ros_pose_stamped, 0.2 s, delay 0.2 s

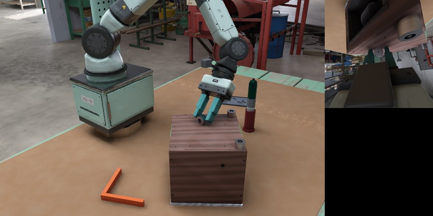R 446 -30 207, 0 -70 -71, 100 0 0, 33. Camera 890 -694 634, -61 66 -45, 75 66 -4
pose: {position: {x: 0.4465, y: -0.0303, z: 0.2067}, orientation: {x: 0.654, y: 0.654, z: -0.268, w: 0.269}}
gripper: {position: 0.0328}

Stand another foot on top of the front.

pose: {position: {x: 0.4469, y: -0.0338, z: 0.2085}, orientation: {x: 0.676, y: 0.676, z: -0.206, w: 0.208}}
